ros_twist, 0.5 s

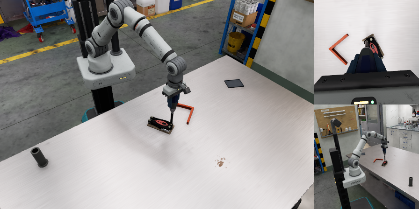R 635 238 193, 1 0 -100, 25 -97 0, 34. Base. Camera 1333 -184 979, -64 31 -70, 41 91 2

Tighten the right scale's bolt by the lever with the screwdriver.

twist: {linear: {x: -0.001, y: -0.001, z: -0.006}, angular: {x: 0.00, y: 0.00, z: 0.00}}
gripper: {position: 0.000}
cmd_vel: {linear: {x: 0.000, y: 0.000}, angular: {z: 0.000}}
